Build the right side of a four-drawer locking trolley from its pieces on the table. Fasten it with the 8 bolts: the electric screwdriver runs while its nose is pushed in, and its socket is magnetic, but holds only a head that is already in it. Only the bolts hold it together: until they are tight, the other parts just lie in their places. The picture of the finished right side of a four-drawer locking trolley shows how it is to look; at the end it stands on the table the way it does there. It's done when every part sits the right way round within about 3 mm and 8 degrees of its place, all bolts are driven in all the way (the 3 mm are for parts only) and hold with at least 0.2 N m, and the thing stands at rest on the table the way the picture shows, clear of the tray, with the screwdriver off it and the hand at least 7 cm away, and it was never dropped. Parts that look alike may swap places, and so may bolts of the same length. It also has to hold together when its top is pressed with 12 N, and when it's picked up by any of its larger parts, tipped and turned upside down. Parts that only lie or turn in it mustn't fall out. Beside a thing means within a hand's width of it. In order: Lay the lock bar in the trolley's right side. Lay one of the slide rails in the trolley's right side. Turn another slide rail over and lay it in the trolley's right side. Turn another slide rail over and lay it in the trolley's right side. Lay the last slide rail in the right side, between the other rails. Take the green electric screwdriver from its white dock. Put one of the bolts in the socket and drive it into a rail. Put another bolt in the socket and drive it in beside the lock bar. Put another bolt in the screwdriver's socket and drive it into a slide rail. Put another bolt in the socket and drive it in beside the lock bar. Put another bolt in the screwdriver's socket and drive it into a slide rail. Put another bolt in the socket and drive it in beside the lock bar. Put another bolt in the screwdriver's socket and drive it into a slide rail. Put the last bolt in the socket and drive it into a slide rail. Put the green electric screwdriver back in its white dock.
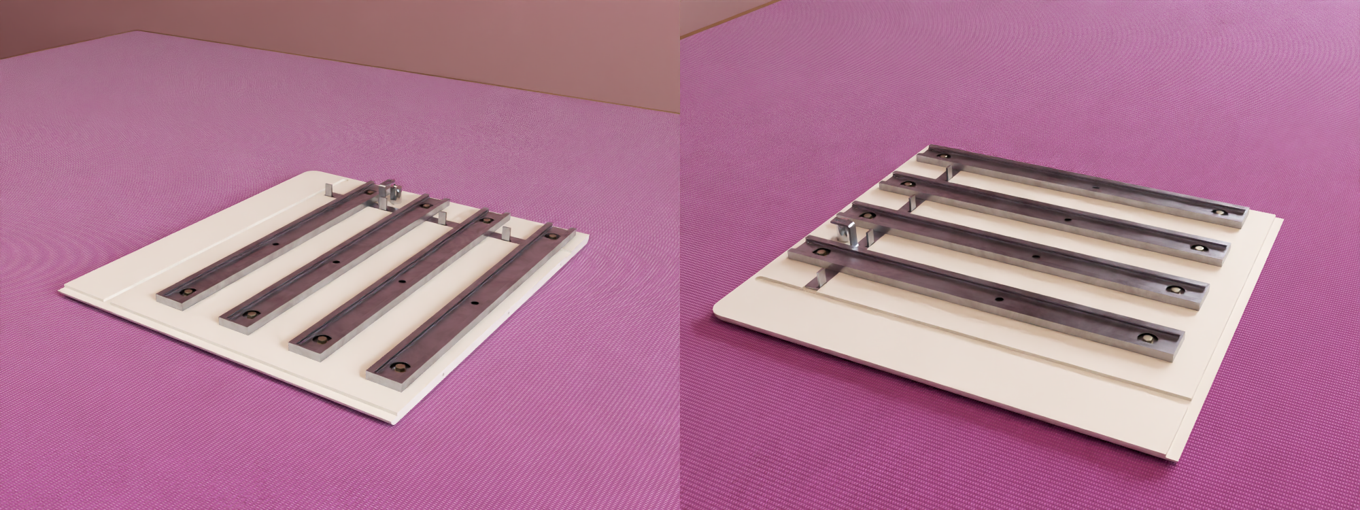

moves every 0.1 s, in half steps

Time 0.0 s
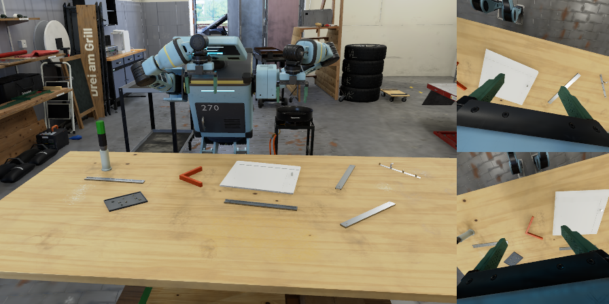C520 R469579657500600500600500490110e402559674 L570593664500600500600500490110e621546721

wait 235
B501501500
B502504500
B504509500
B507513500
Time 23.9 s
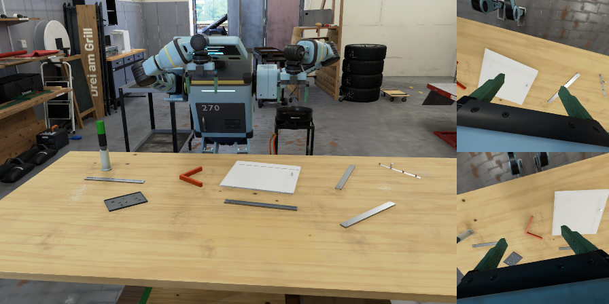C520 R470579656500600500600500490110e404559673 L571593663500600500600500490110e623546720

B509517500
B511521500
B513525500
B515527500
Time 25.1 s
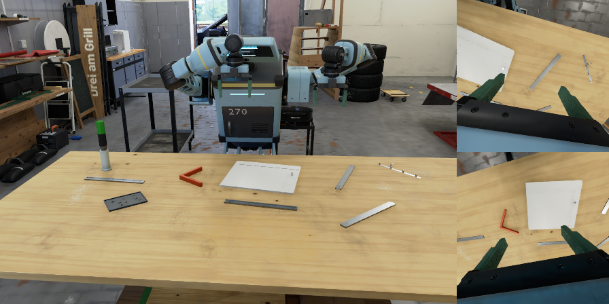C520 R507579631500600500600500490110e441559649 L608593639500600500600500490110e660546696

B520537500
B519536500
B518535500
B517533500
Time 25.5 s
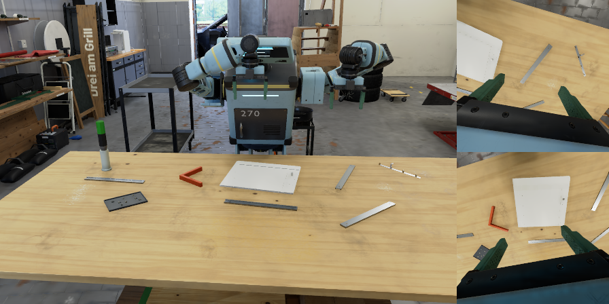C520 R522579621500600500600500490110e456559639 L623593629500600500600500490110e675546686

B516530500
B514527500
B512524500
B511520500
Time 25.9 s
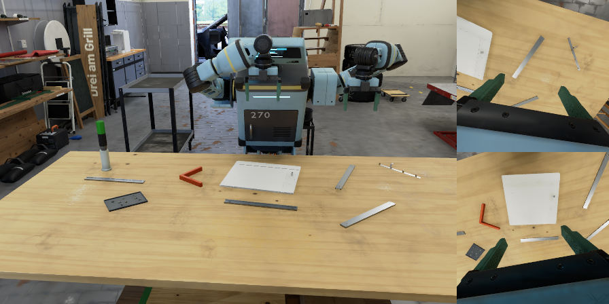C520 R533579615500600500600500490110e467559632 L634593622500600500600500490110e686546679

B509516500
B507513500
B505509500
B502505500
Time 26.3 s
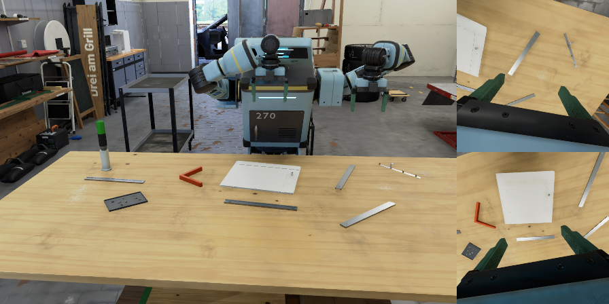C520 R539579610500600500600500490110e473559628 L640593618500600500600500490110e692546675

hold
hold
hold
hold
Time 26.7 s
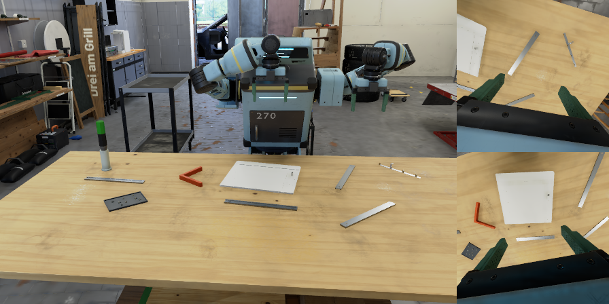C520 R539579610500600500600500490110e473559628 L641593618500600500600500490110e692546675

hold
hold
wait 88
L502500501
L506502500
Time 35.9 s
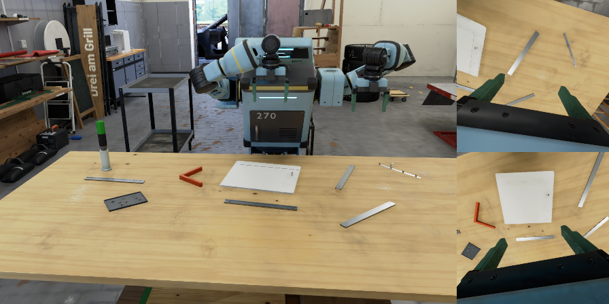C520 R540579610500600500600500490110e473559628 L641593618500600500600500490110e692546675

L511504500499502502500
L515504499499502504500e509512512
L520506499499502504500
L523508500498504506500e513520517
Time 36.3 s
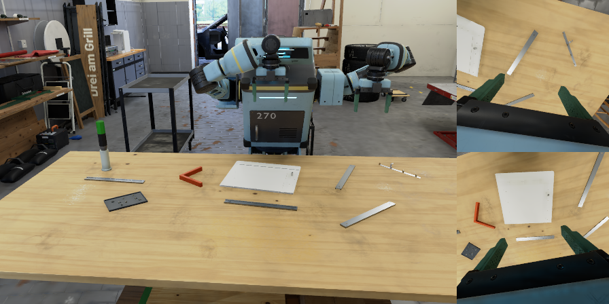C520 R540579610500600500600500490110e473559628 L644594618498600499599502489110e694549677

L525512501498504506500
L527516501498506506500e517530519
L528520499497508508500e517534519
L526522499498510510500e517540517
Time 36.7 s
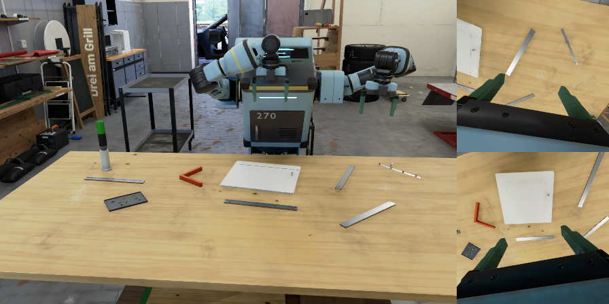C520 R540579610500600500600500490110e473559628 L649597618494600498599506485110e698556681

L522528497498512510500e517546511
L518532496497514508500e516550508
L514534497497518509500e514552503
L508538495498520510500
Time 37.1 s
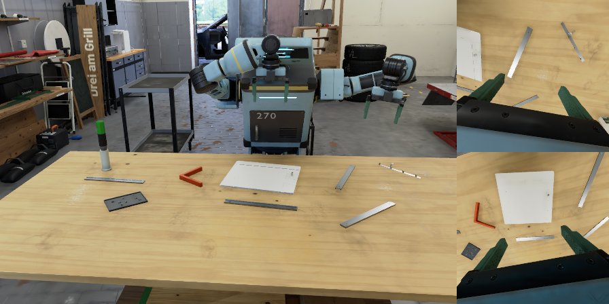C520 R540579610500600500600500490110e473559628 L653603617486599497596513475110e702567683

L499538491498524510500e508556490
L491542488497528509500e505562481
L484540486497530509500
L477536481495532507500
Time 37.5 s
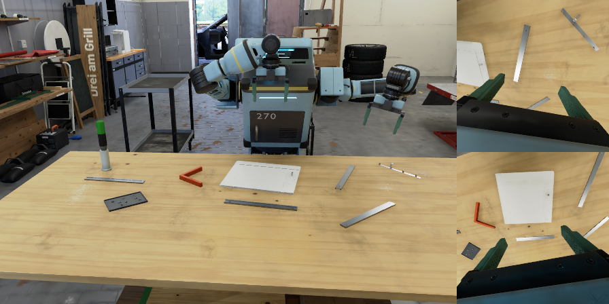C520 R540579610500600500600500490110e473559628 L652612615476597499586521454110e703579679

L469540480495534507500e495552460
L461536478494538506500e492538459
L457530478493540502500e487532453
L452528479494540500500e484532445
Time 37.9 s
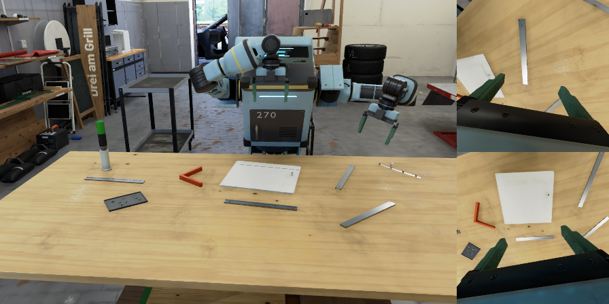C520 R540579610500600500600500490110e473559628 L644620610473596503569521431110e701590669

L451522476492542499500e480522444
L451518476492542497500e478514443
L452514479491542495500e475506444
L454510481492540493500e475500446
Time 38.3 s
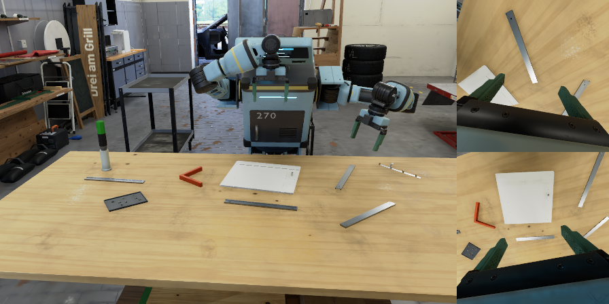C520 R540579610500600500600500490110e473559628 L634624605477597505544515412110e696593657

L457508482493538491500e474494448
L462506482491538490500e475488453
L466502483491534488500e475484457
L469500485491532488500e474482459
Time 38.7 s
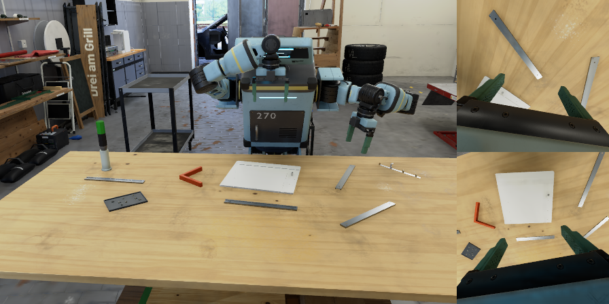C520 R540579610500600500600500490110e473559628 L625625601486599505518507402110e690591646

L472500488493528489500e477482464
L478498490493524489500e479482469
L483494489495522490500
L488496491497520490500e482482479
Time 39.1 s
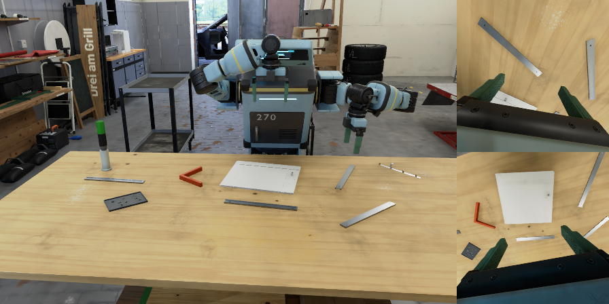C520 R540579610500600500600500490110e473560628 L620625599495600502499502400110e686588639

L490498492496514492500
L491500495496510494500e491486490
L494502498498508495500
hold
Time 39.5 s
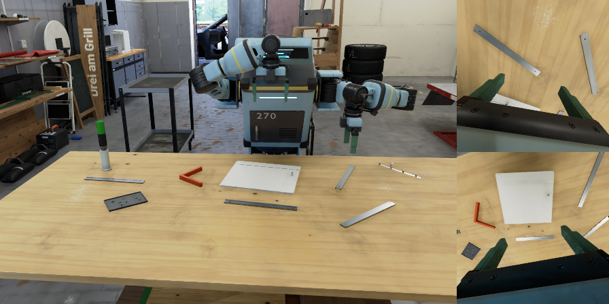C520 R540579610500600500600500490110e473559628 L618625597500600500490500400110e683584637

L500500500
hold
hold
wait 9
L506502502500496500500
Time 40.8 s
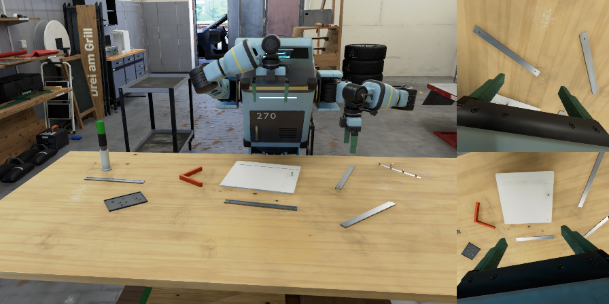C520 R540579610500600500600500490110e473559628 L619625597500600500490500400110e683584636

L514504507500486500500
L532508516500470500500
L553514523500452500500
L572520530500436500494
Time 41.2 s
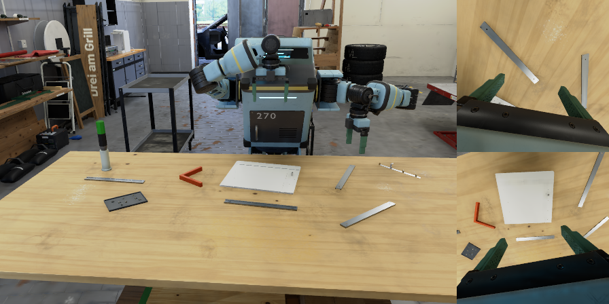C520 R540579610500600500600500490110e473559628 L627627601500600500518500402110e688585643

L585526535500424500500
L591528537500418500490
L593530538500416500500
L593530538500416500493
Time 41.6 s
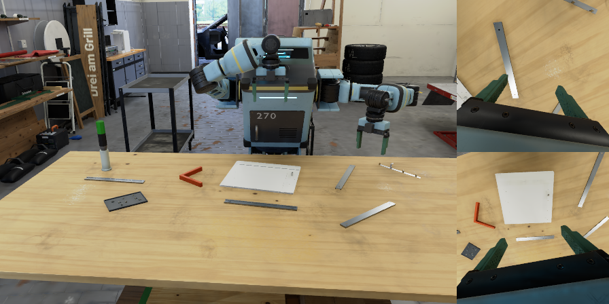C520 R540579610500600500600500490110e473559628 L647633609500600500572500431092e699586662

L594528540500416500500
L592526540500416500494
L591524537500418500500
L591524535500418500493e508492584
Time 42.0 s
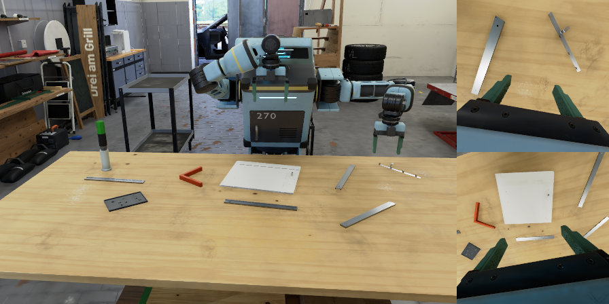C520 R540579610500600500600500490110e473559628 L667639618500600499599500487079e704584683

L593526538500416500500
L589528541500418500494e499494574
L586528539500424500500
L572530530500436500494
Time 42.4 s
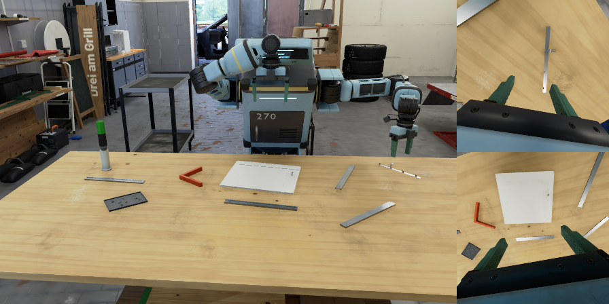C520 R540579610500600500600500490110e473559628 L686645626500600500590500545066e704582700

L551532523500454500500
L529528513500472500500
L512522507
L504514501
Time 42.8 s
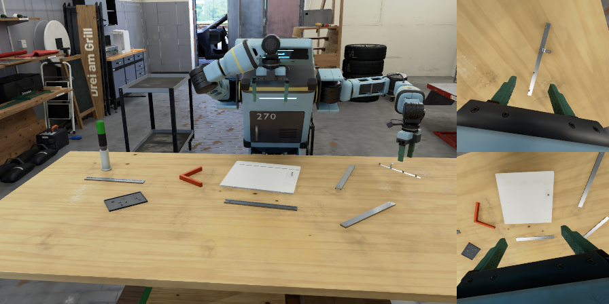C520 R540579610500600500600500490110e473559628 L692651628500600500580500560066e703581704

hold
L500500500500500500503
hold
hold
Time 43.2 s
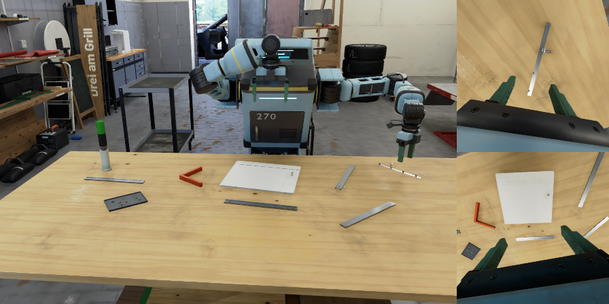C520 R540579610500600500600500490110e473559628 L692651628500600500580500560069e703581704

L498500499500500500495
hold
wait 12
L502502501
L502508501
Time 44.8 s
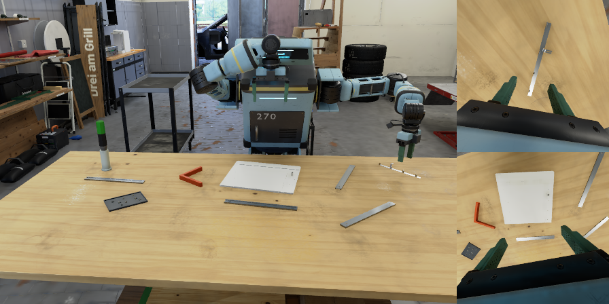C520 R540579610500600500600500490110e473559628 L692651628500600500580500560064e703581704

L502518501501500498490
L500530500e502508494
L500538500500500500474
L502540501
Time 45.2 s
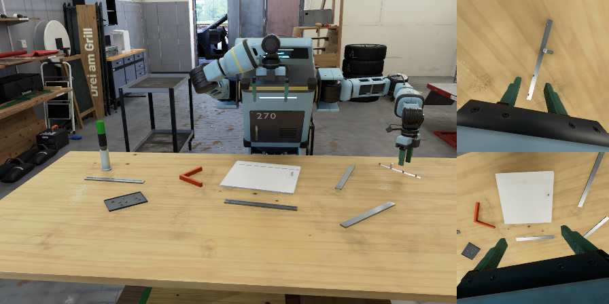C520 R540579610500600500600500490110e473559628 L692657628500600500580500560040e703582702

L502540501500500500482
L500536500
L500528500
L501516503
